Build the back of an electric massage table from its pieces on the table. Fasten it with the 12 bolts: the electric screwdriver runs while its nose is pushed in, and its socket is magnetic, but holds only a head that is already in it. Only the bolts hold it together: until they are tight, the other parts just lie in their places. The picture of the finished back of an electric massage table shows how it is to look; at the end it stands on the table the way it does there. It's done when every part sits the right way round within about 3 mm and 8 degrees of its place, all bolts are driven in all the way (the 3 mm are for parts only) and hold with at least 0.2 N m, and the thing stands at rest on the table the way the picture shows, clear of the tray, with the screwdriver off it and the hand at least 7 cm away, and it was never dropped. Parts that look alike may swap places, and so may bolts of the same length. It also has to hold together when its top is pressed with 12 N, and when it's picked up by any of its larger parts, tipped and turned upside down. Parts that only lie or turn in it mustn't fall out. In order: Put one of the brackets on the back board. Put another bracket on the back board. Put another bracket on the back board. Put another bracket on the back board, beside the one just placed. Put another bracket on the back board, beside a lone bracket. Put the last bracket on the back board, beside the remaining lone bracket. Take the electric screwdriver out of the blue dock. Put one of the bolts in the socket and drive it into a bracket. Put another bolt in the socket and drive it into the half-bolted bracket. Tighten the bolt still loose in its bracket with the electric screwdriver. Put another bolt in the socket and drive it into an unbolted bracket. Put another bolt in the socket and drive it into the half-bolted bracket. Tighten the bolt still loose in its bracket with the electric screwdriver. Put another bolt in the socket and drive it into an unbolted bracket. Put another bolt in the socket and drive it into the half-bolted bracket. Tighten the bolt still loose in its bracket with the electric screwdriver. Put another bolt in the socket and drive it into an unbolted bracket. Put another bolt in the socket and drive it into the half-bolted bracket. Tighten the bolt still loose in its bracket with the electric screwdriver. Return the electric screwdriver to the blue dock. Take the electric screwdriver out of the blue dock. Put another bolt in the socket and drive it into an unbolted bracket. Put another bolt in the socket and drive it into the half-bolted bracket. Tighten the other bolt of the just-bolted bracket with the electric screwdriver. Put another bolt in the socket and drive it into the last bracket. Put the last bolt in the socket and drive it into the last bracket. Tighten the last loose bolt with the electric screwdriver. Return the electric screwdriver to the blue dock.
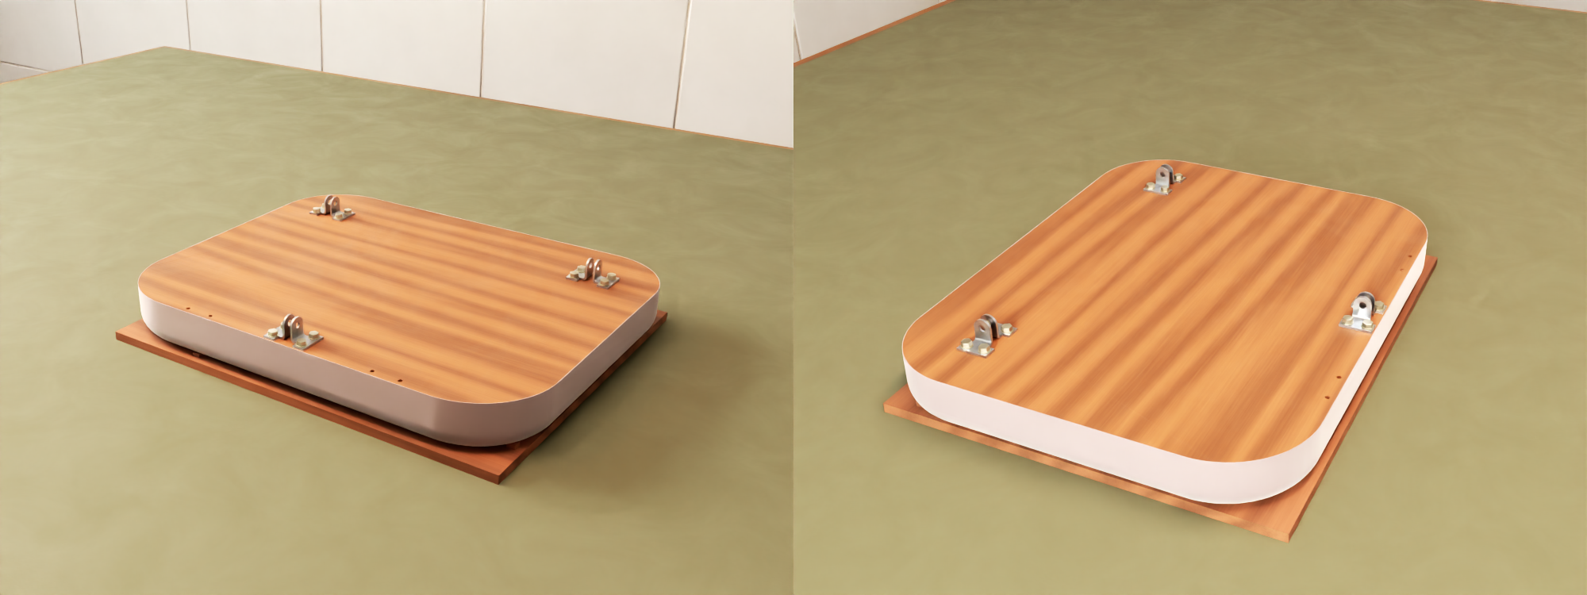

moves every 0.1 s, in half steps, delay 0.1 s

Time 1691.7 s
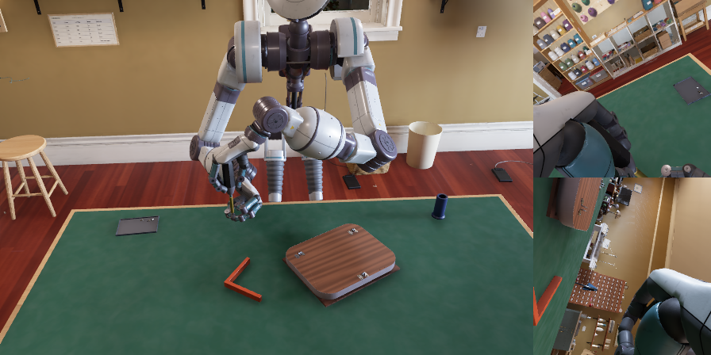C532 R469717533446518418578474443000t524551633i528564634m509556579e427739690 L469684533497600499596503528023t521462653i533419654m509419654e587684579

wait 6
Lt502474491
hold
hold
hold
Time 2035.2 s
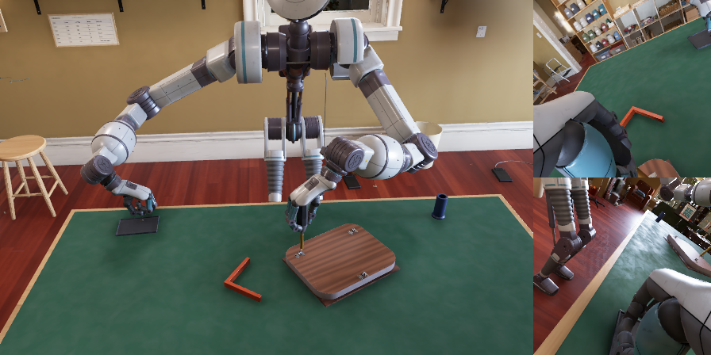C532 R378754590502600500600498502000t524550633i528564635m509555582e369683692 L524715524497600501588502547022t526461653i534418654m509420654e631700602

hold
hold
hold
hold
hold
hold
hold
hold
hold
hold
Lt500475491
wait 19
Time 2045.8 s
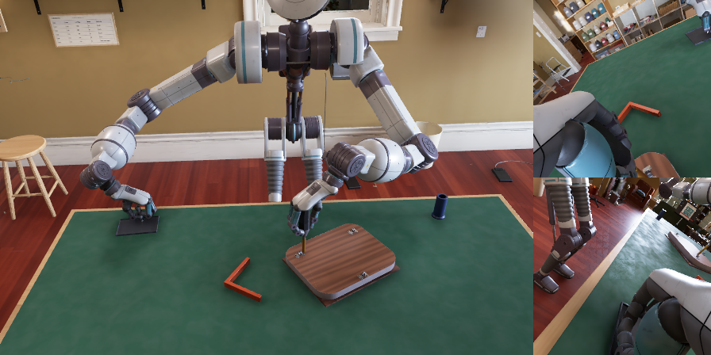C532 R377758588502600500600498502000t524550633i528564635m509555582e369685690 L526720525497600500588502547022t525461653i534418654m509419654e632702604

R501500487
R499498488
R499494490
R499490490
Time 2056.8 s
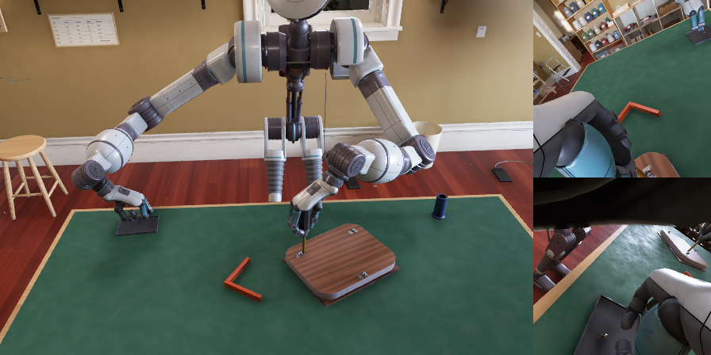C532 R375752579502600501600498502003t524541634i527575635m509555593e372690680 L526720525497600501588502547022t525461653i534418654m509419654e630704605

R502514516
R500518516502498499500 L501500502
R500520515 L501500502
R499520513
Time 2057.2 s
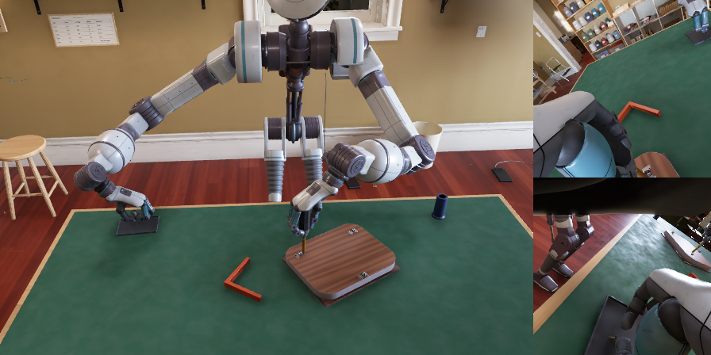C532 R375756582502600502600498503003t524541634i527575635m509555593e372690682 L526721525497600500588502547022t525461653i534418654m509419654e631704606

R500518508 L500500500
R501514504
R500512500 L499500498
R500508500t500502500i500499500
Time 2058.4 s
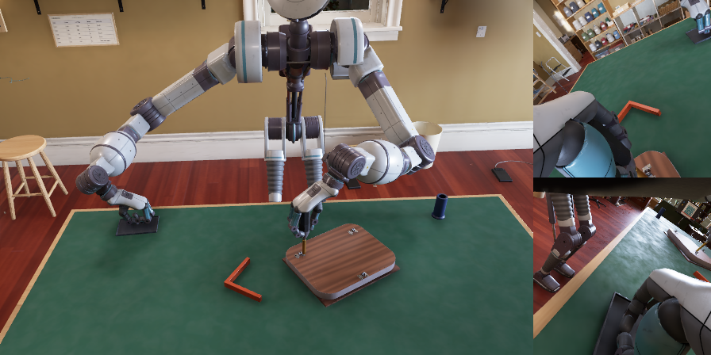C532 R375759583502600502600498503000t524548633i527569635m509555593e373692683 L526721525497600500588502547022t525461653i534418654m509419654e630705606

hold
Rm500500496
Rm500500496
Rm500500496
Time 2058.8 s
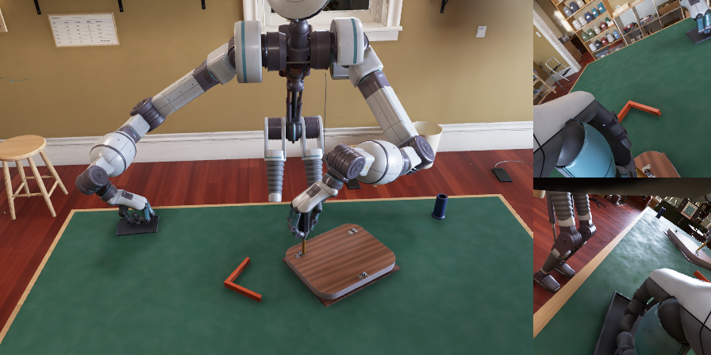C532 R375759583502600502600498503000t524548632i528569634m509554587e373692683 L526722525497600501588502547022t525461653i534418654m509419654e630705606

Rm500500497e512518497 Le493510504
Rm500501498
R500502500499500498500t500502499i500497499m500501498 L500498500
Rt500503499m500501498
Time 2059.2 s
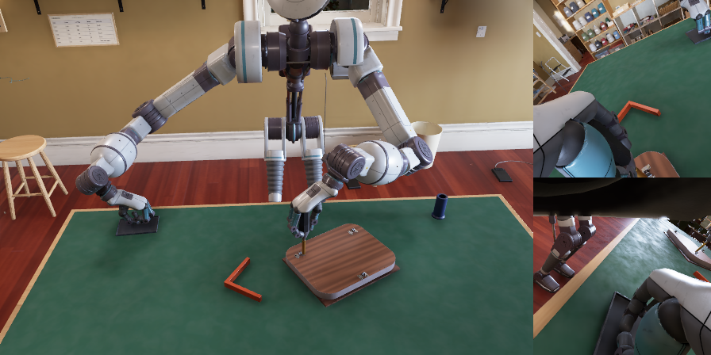C532 R375759583502600502600498503000t524548632i528569634m509555584e375694682 L526722525497600501588502547022t525461653i534419654m509419654e629706606

R500502500i500496499m500500497
Rm500500497
Rm500500497
hold
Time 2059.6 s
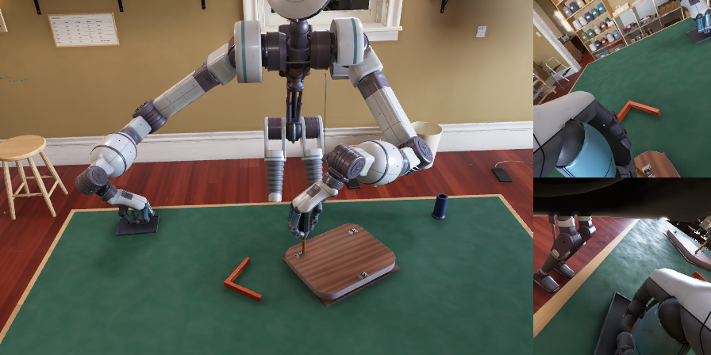C532 R375759583503600502600497503000t524548632i527568635m509555580e375694682 L526722525497600501588502547022t525461653i534419654m509419654e629706606

Rt501504499
Rm500501499
hold
hold
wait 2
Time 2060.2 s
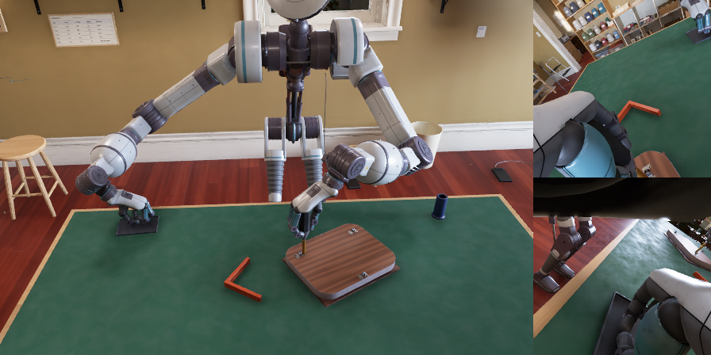C532 R375759583503600502600497503000t524548632i527569635m509556579e375694682 L526722525497600501588502547022t525461653i534419654m509419654e629706606

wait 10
Rt500503499
hold
hold
hold
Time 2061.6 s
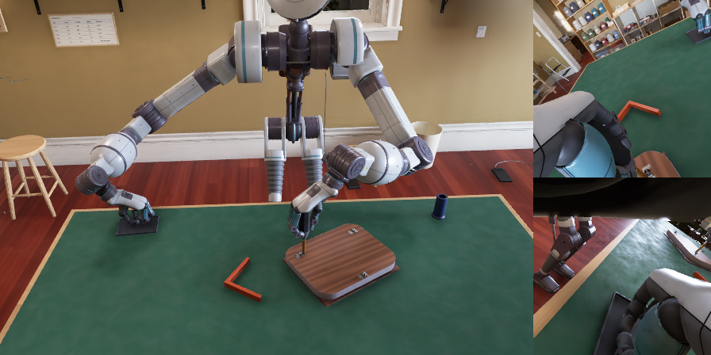C532 R375759583503600502600497503000t524548632i527569635m509556579e375694682 L526722525497600501588502547022t525461653i534419654m509419654e629706606

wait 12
Ri501496498
hold
hold
hold
hold
hold
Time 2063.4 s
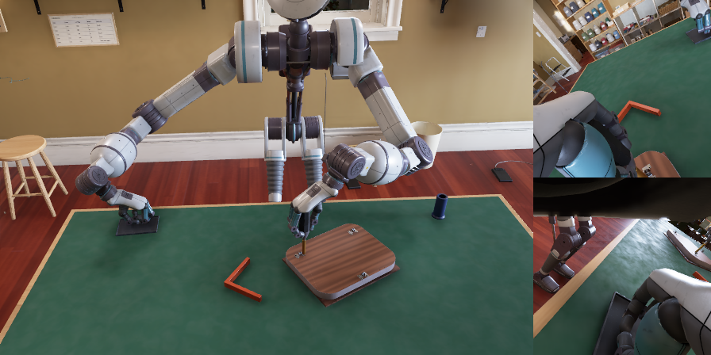C532 R375759583503600502600497503000t524548632i528568635m509556579e375694682 L526722525497600501588502547022t525461653i534419654m509419654e629706606

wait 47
Lt500474491
hold
hold
hold
hold
hold
hold
hold
hold
hold
hold
hold
hold
hold
hold
hold
R500500500
R500496500
R502488499502502501500 L500500500
R505478496503508503500t500502499 L500502500
R512472492505516509500 L500506500
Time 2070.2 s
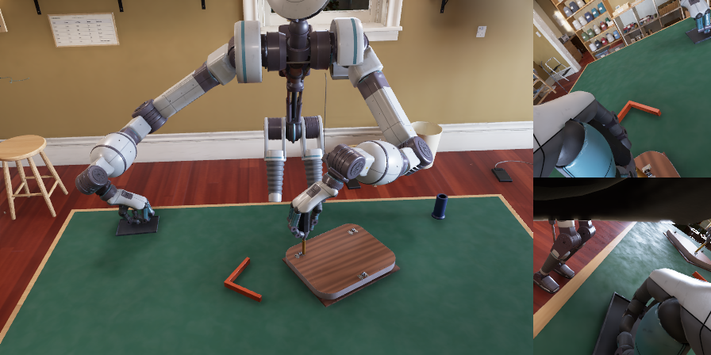C532 R376758583502600503600498502000t524548633i528568635m509556579e374693683 L526722525497600501588502547022t525461653i534419654m509419654e629706606

R523474485506526513500 L500508500
R530480479506534513500t501503499i501495497 L500510500
R533486476506538513500 L500512500
R533492478505538511500
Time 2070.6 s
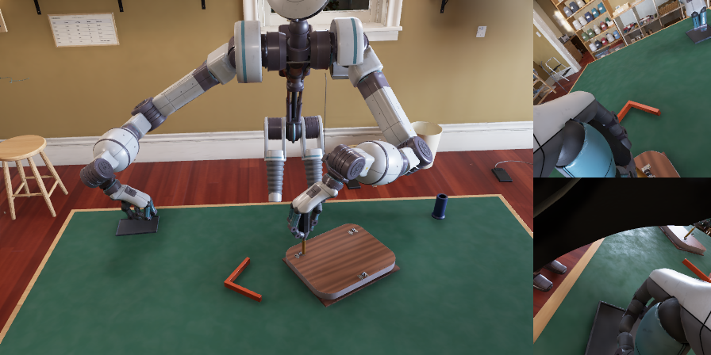C532 R379753581495600506599506486000t524548633i528568635m509556579e374693684 L526722525497600501588503547022t525461653i534419654m509419654e629706606

R533494478505538509500
R533496478503540510500
R533496476500540508500
R533498476498540507500
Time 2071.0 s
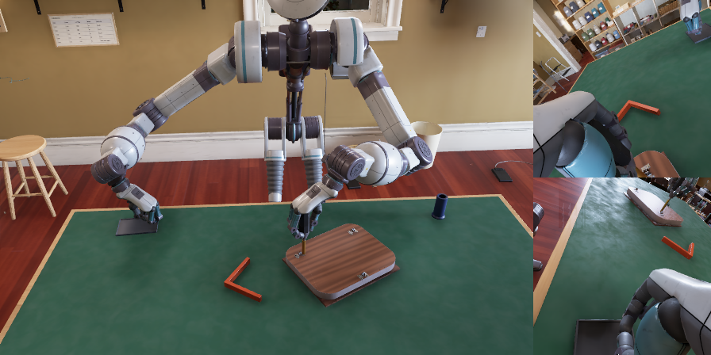C532 R386752577490599513590515460000t524548633i528568635m509556579e375694686 L526723525497600501588502547022t525461653i534419654m509419654e629706607

R532500479497540505500
R530502479495540505500
R530502479495538504500
R530502479492538502500
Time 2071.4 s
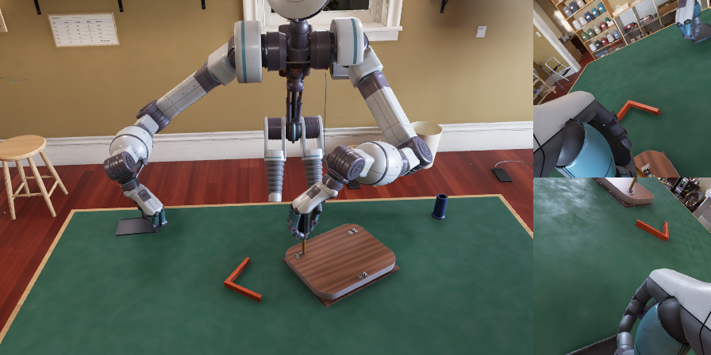C532 R392751572489598515575518436000t524548633i528568635m509556579e377698689 L526723525497600501588502547022t525461653i534419654m509419654e629706607

R528502482492540500500
R526504482492540500500t500503499
R526506482491540498500
R526508482489538499500
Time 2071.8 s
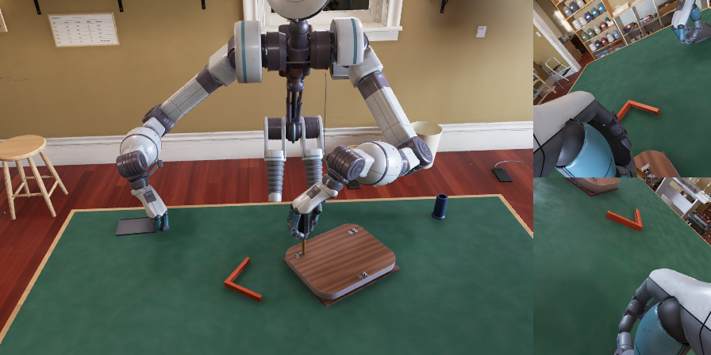C532 R399752568493599513551515415000t524548633i528568635m509556579e384706693 L526723525497600501588502547022t525461653i534419654m509419654e629706607

R527508484489538497500 L502506499
R525510485487538497500
R523514487486538495500 L501506502
R520518488486536495500
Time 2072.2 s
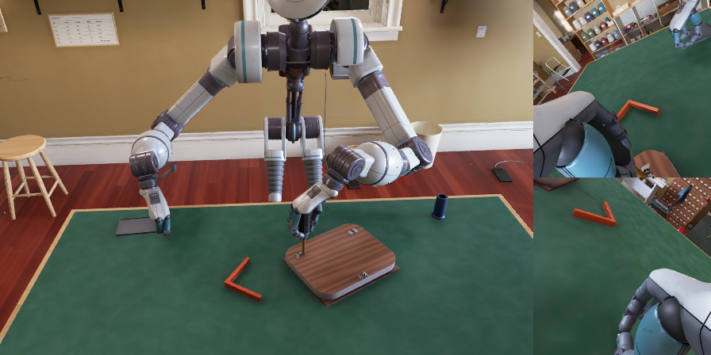C532 R404754564498600507525507404000t524548633i528568635m509556579e393715697 L526723525497600501588503547022t525461653i534419654m509419654e629706607

R518522491486534495500 L498506501
R512524492489526497500
R509522495494518500500 L498506499
R503514497496510501500t500502500i500498499 L499506498
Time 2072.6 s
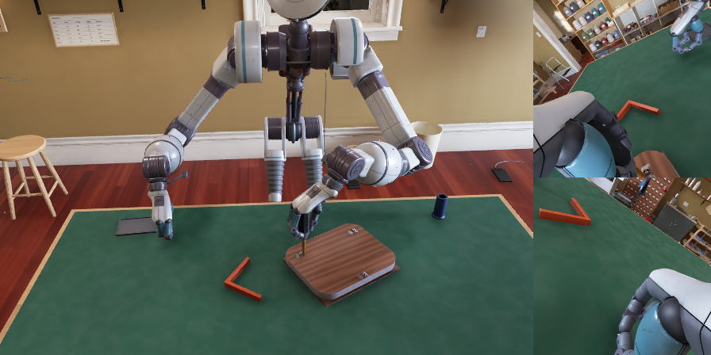C532 R408758562503600498504498400000t524548633i528568635m509556579e403723701 L526723525497600500588503547022t525461653i534419654m509419654e629706607

R502508499t500501500i500499500
Rt500499500i500501500
R500500500
R500496500499498498500t500498500i500502500 L500504500498502501500
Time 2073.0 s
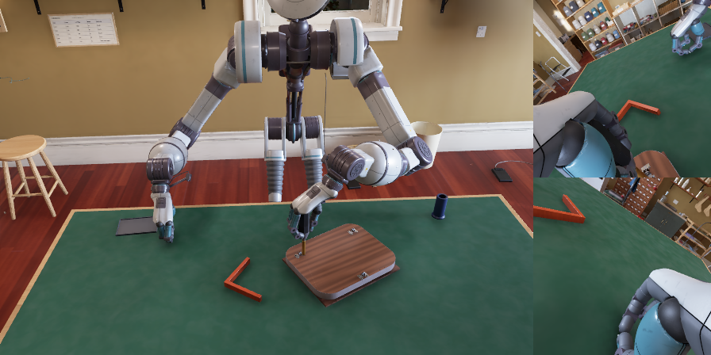C532 R408759562502600497501497400000t524547633i528568635m509556579e404724701 L526723525497600501588502547022t525461653i534419654m509419654e629706606

R498490499501496496500t500497500i500503500m500500501
R494486500504492491500t500496500i499505500m500499506 L500498500
R488484501505486486500t500496500m500498509 L500492500
R486484502507482481500m500498509 L499484498
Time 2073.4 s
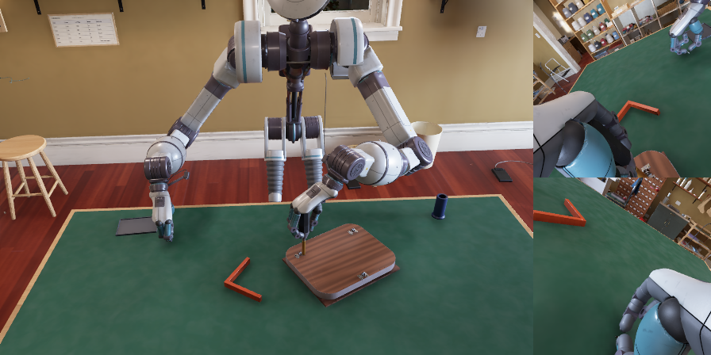C532 R407757562506600499505498400000t524544633i527573635m509555583e401721700 L526722525497600500589503546022t525462653i534419654m509419654e629706606

R484484502507482481500m500500507 L500474500
R485486504507484481500m500500505 L500468500
R485490506506486486500 L501474502
R488494503506490490500 L500478500
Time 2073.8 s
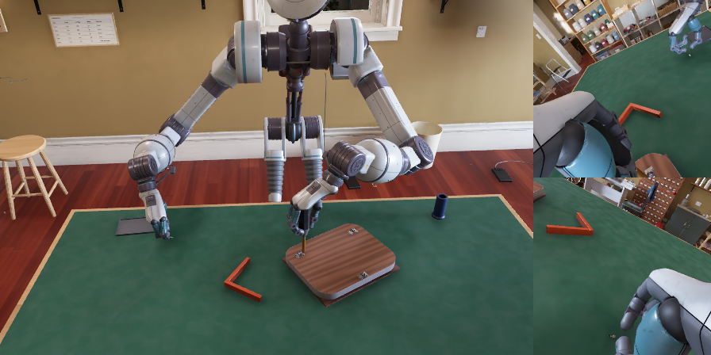C532 R405754563518598505517502401002t524542633i527574635m509554592e394716697 L526718525497600500589503546022t525462653i534419654m509419654e629704605

R494496500502494493500 L500484500
hold
L501496502
L501496502
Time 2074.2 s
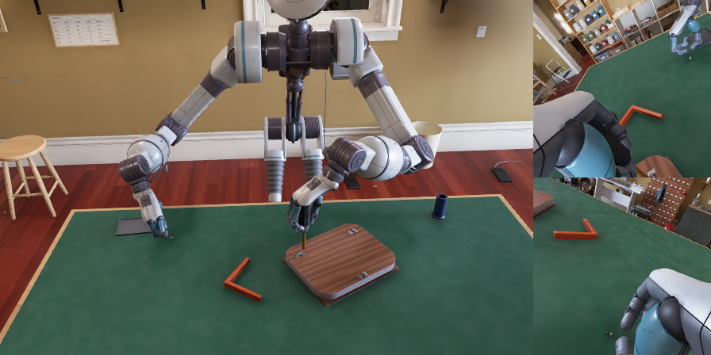C532 R404753563522597507521502402002t524542633i527574635m509554592e393716696 L526716525497600500589503546022t525462653i534419654m509419654e629704604

hold
hold
Re428422511 Le486512504
hold
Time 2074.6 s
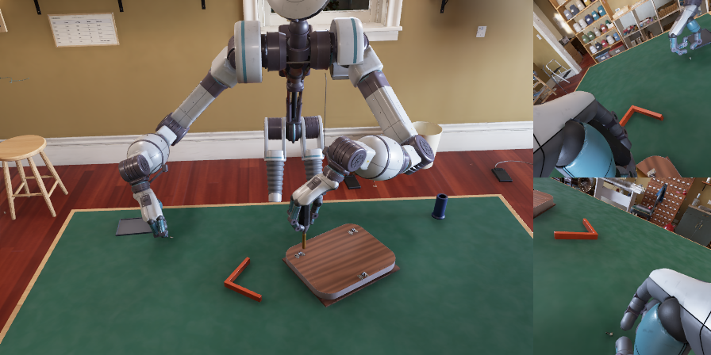C532 R404753563522597507521502402002t524542633i527574635m509554592e393716696 L526715525497600500589503546022t525462653i534419654m509419654e629704604

hold
hold
R500498500500500500500
hold
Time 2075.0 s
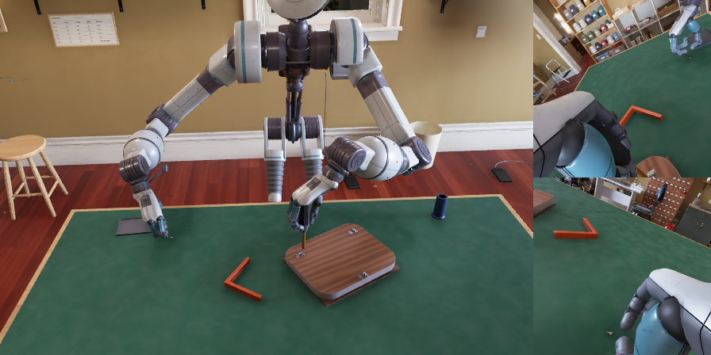C532 R404753563522597507521502402002t524542633i527574635m509554592e384706697 L526715525497600500589503546022t525462653i534419654m509419654e628705605

hold
L498498501
hold
hold
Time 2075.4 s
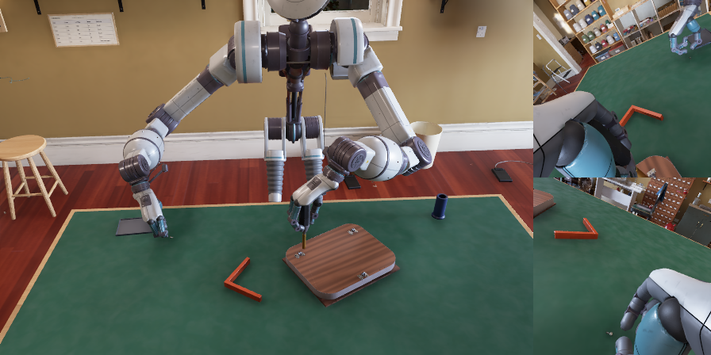C532 R404753563522597507521503402002t524542633i527574635m509554592e384706697 L526715525497600500589503546022t525462653i534419654m509419654e628705605

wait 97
R502502499
R504502499500502500500
R508504500500506500500
R512506499500508500500
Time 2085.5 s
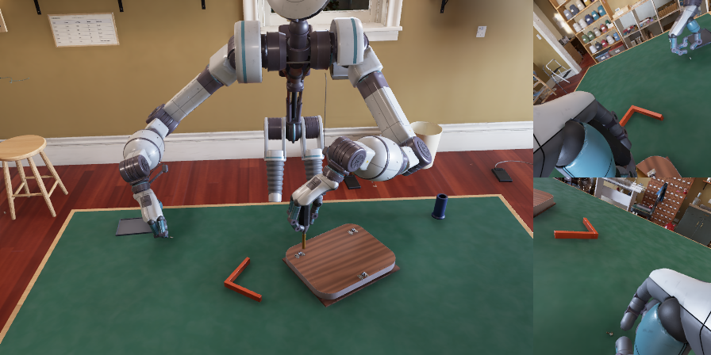C532 R404754563522597507520503402002t524542633i527574635m509554592e384706697 L526715525497600500589503546022t525462653i534419654m509419654e628705605

R516510498500510500500
R518512497500512500500
R516516498500512500500
R514518498500510500500
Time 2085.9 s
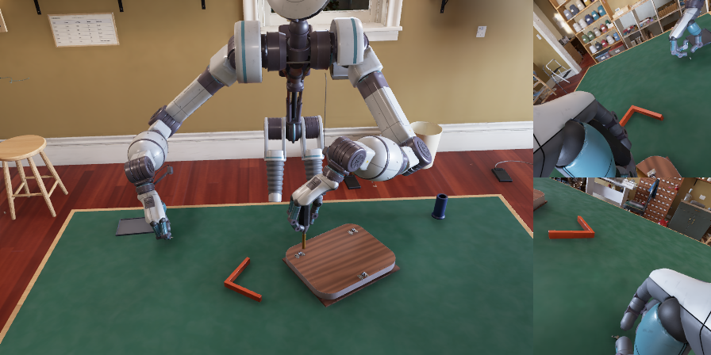C532 R407755563522597506514503401002t524542633i527574635m509554592e386708698 L526715525497600500589503546022t525462653i534419654m509419654e628705605

R510518497498508501500
R506516498498506501500
R502512501500504500500
R501508502
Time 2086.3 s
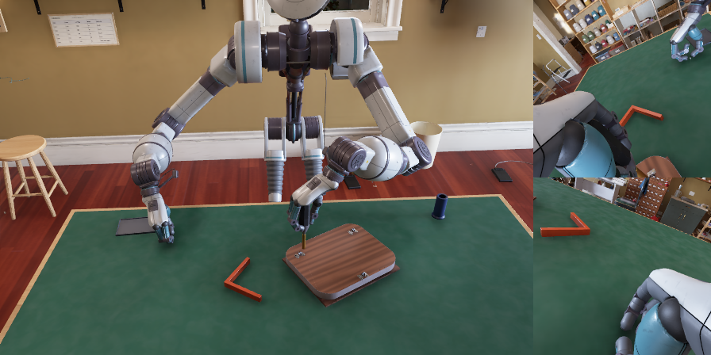C532 R409759562523597504508503400002t524542633i527574635m509554592e389711699 L526715525497600500589503546022t525462653i534419654m509419654e628705605

Rt500504500i500497500
R500502500t500505500i500496500
Ri500496500
Rt500503500i500496500
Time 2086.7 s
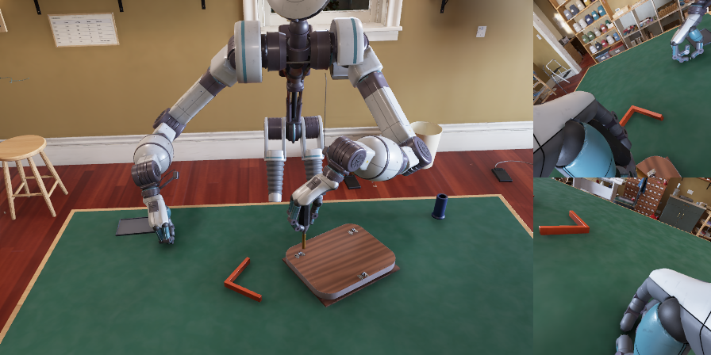C532 R409760562523597504507503400000t524545633i527571635m509554592e390712699 L526715525497600500589503546022t525462653i534419654m509419654e628705605

Rt500503501i500496501
Ri500496501
Rt500503500i500496500
Rt500500499i500499498
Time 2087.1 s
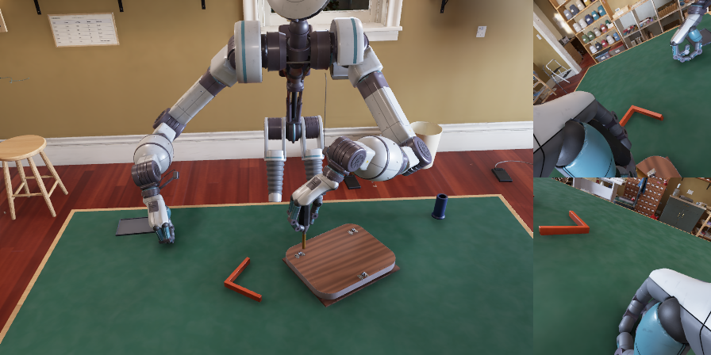C532 R409760562523597504507503400000t524548633i527567636m509554592e390712699 L526715525497600500589503546022t525462653i534419654m509419654e628705605

Rt501501498i501498498m500500497
Rm500499496
Rt500502499m500500496
Rt500502500m500500496
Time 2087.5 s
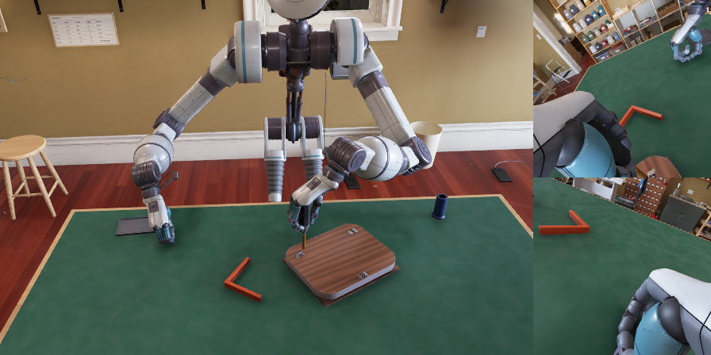C532 R409760562523597504507503400000t525549632i528566634m509554590e390712699 L526715525497600500589503546022t525462653i534419654m509419654e628705605

R500498500t500503500i500498500m500500496
R500494500t500503499i500498499m500500496
R500490500t500504499i500497499m500500496
R500488500m500500496
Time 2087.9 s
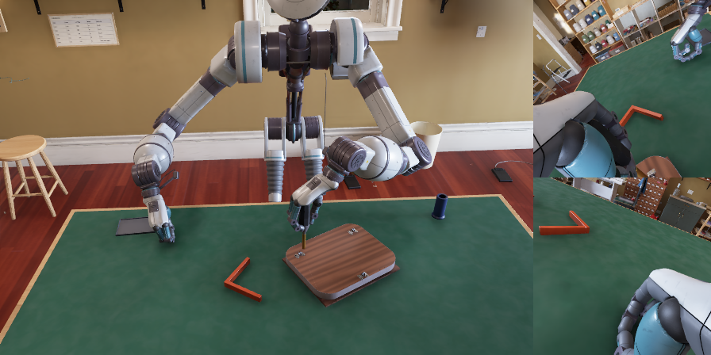C532 R409760562523597504507503400000t524549633i528565635m509554585e390712699 L526715525497600500589503546022t525462653i534419654m509419654e628705605

R500486500t501504498
R501488502t501502499m500501498
R501492502m500501500
Rm500501502
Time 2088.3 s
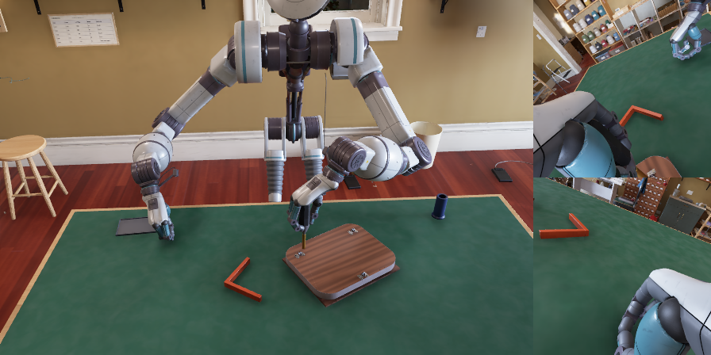C532 R409757562523597504507503400000t524550633i528565635m509554580e389711699 L526715525497600500589503546022t525462653i534419654m509419654e628705605

hold
hold
Ri500498499
Re437426499
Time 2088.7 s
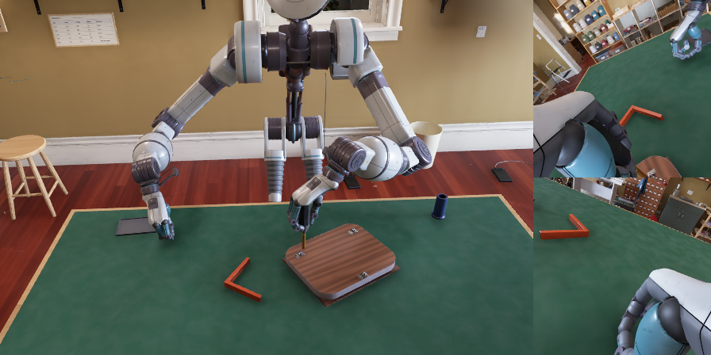C532 R409757562523597504507503400000t524550633i528565635m509555583e389711699 L526715525497600500589503546022t525462653i534419654m509419654e628705605

hold
hold
Rt501503498
R499496498
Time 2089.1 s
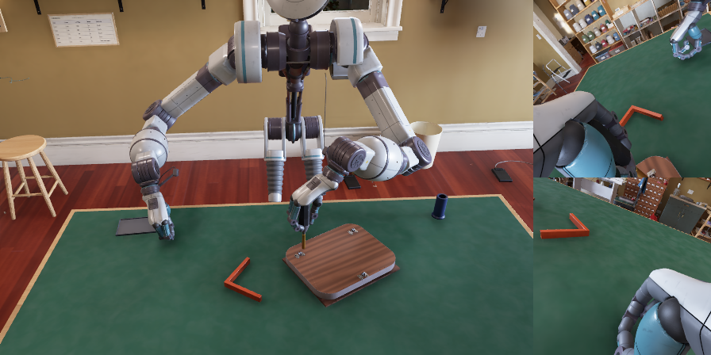C532 R409757562523597505507503400000t524550633i528565635m509555583e381701699 L526715525497600500589503546022t525462653i534419654m509419654e628705605

hold
hold
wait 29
R502498499499500502500
R506490498497498505500
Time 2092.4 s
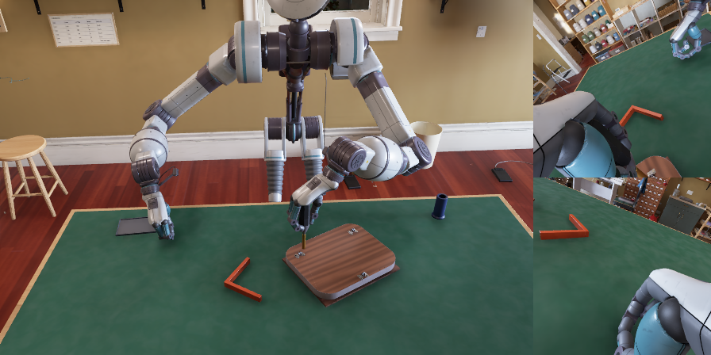C532 R409757562523597504507503400000t524550633i528565635m509555583e381701699 L526715525497600500589503546022t525462653i534419654m509419654e628705605

R515478496494494510500
R526460491488492518500
R538446486484490523500
R547432483483486528500
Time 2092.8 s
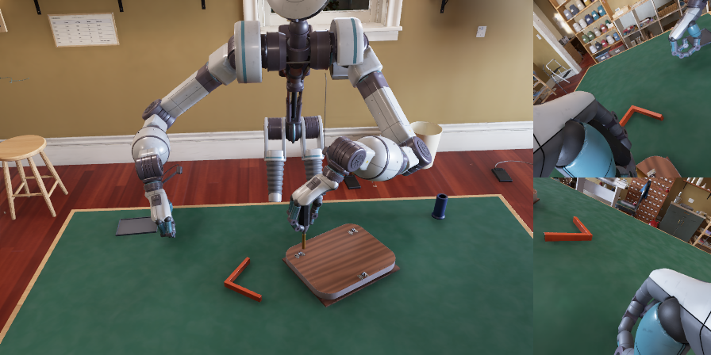C532 R412751560513599499511498401000t524550633i528565635m509555583e380700698 L526715525497600500589503546022t525462653i534419654m509419654e628705605

R553426481481484530500
R555422481480486532500
R555422481477486531500i500498500 L500494500
R554422479477484531500 L500482500
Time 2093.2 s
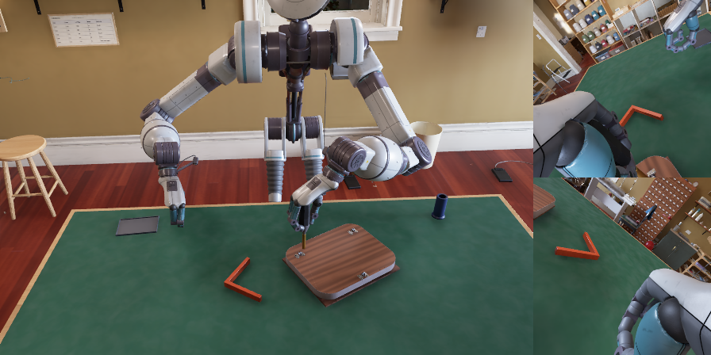C532 R422736556492599486522488403000t524550633i528565635m509555583e379700694 L526715525497600500589503546022t525462653i534419654m509419654e628705605

R552428479477484531500 L498464501
R553436481477486529500 L494442502
R553448481477486529500t501504498 L490422503
R553456481477484529500 L484404502
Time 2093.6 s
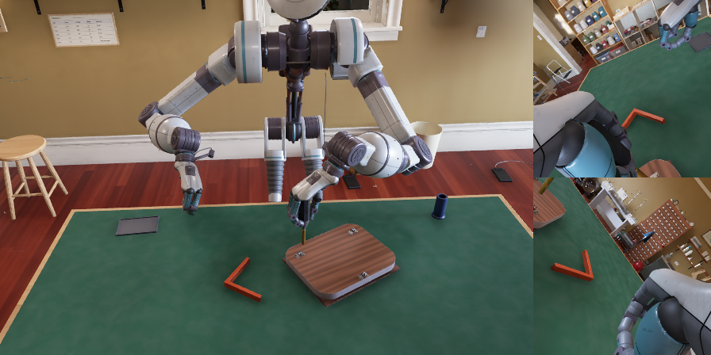C532 R431723552476593471534480408000t524549633i528565635m509555583e379700688 L525709525497600500589503546022t525462653i534419654m509419654e627703602

R552466479477484529500 L476396502
R552476479475486530500 L466394505502498499500
R552488479475486530500 L457398508
R553498481474486528500 L444406509
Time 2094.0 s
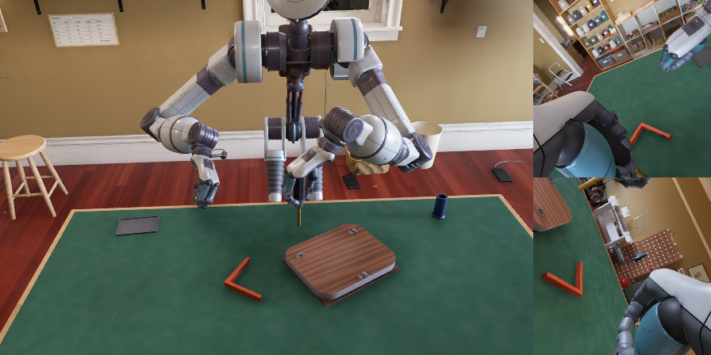C532 R442714546460577451550474417000t524549633i528565635m509555583e384707681 L520687526497600500588502547022t525462653i534419654m509419654e620692591

R551504482474488528500 L434414510
R551510482474488528500 L422426511
R550514480472488528500 L414438511
R550516478472488528500 L404456514
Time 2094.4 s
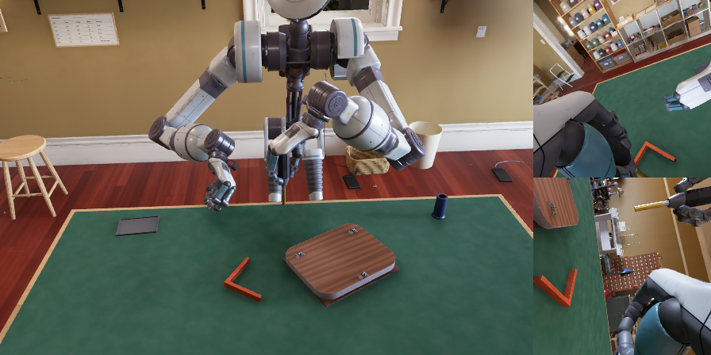C532 R451714542451561437561472426000t524550633i528565635m509555583e390714680 L508672528497600501588502547022t525462653i534419654m509419654e611685583

R550516478472488528500 L400472515
R550512478472490528500 L398494515
R547512481474492526500 L404518514
R541508483477492523500 L412542514
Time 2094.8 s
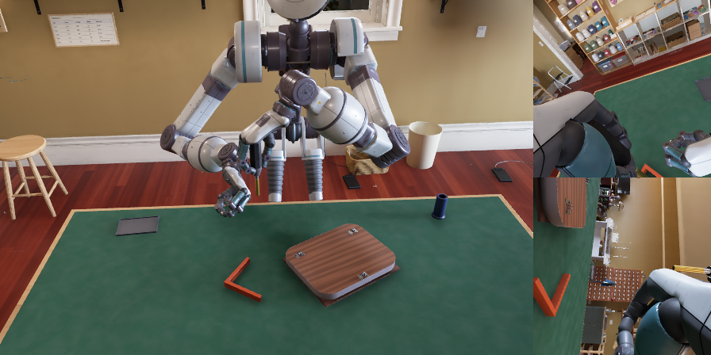C532 R461716536446537424572472436000t524550633i528565635m509555583e401723681 L488666530497600501588502547022t525462653i534419654m509419654e595680577

R532508487482492517500 L428556511
R520504490487494512500 L446566508
R514504496493498506500 L464562506
R506502498497500503500 L483548505
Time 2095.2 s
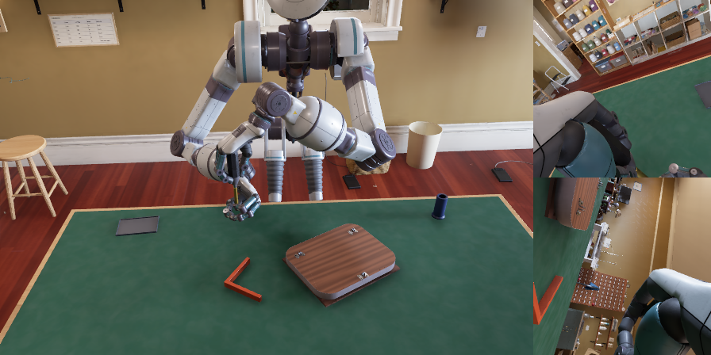C532 R468717533446519418578474443000t524550633i528565635m509555583e410730683 L471678533498600501588501547022t525462653i534419654m509419654e585685579

L494530502
hold
hold
L499498502
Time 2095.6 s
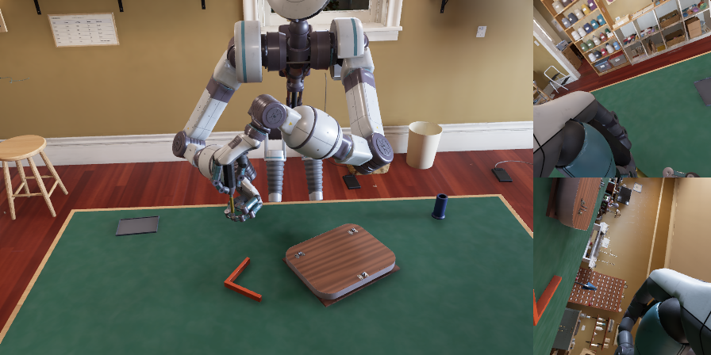C532 R469717533446518418578474443000t524550633i528565635m509555583e411730683 L470684533497600501588502547022t525462653i534419654m509419654e585688581

hold
Re539524522
hold
hold
